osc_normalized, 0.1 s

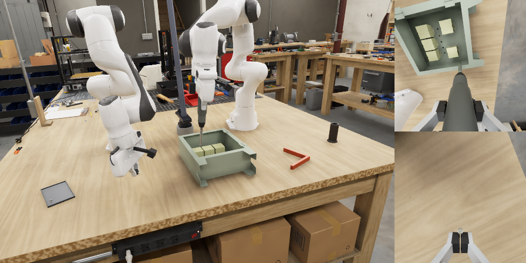R 528 -326 95, 10 17 -98, 86 -50 0, 2. L 499 -43 309, -4 -8 -100, 99 -15 -3, 37. Camera 1413 -332 582, -89 26 -37, 30 95 -5

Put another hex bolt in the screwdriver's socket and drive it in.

[0.000, 0.000, 0.000, 0.000, 0.000, 0.000, 1.00, 0.065, -0.079, -0.032, -0.101, 0.032, -0.098, 0.32]
